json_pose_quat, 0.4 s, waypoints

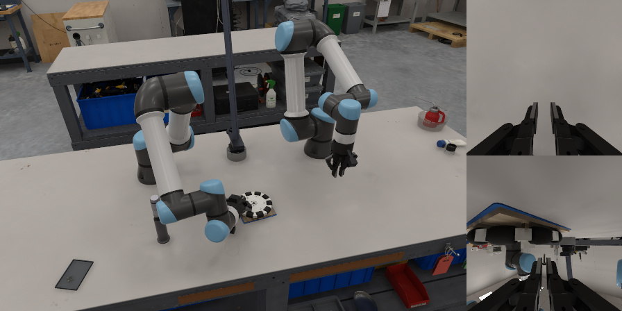R 408 -67 68, -82 46 -33, -50 -87 1, 6. L 421 331 149, 0 -1 -100, 0 -100 1, 20. Camera 1388 -263 958, -82 14 -56, 20 98 -4
{"right": {"position": [0.408, -0.067, 0.068], "rotation": [0.143, -0.787, 0.213, 0.560], "gripper": 0.006}, "left": {"position": [0.421, 0.331, 0.149], "rotation": [0.003, 1.000, 0.002, -0.002], "gripper": 0.020}}

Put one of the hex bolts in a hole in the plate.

{"right": {"position": [0.404, -0.061, 0.057], "rotation": [0.148, -0.785, 0.212, 0.563]}, "left": {"position": [0.420, 0.331, 0.149]}}
